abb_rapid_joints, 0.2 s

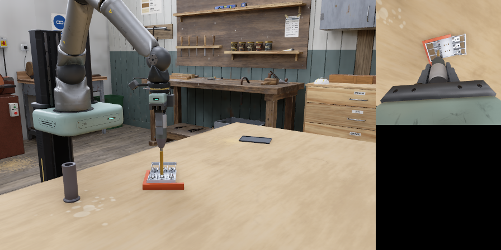R joints 22 37 26 103 -21 44 -16, 560 -25 183, 1 1 -100, -51 86 0, 36. Torso joints 562. Base. Camera 1271 -803 430, -60 77 -22, 79 61 0
MoveAbsJ [22.3,36.8,25.6,103.1,-21.1,43.9,-16.5], vmax, fine, tool0;
g_MoveTo 36.5;
Set_torso [562.2];
Set_base [0.0,0.0,0.0];

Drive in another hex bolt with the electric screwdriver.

g_MoveTo 0.4;
